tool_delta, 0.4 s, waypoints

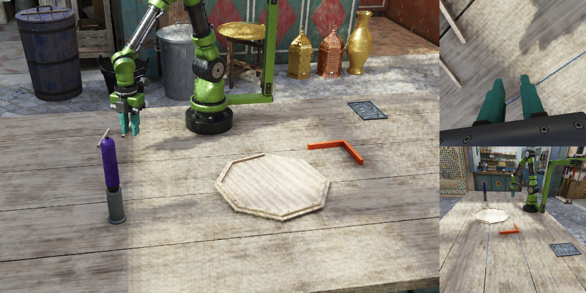R -275 687 1297, 1 100 -1, 94 -1 -34, 26. Camera 1527, 0 50 87, 100 -1 0

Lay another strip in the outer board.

R630413531501500474500
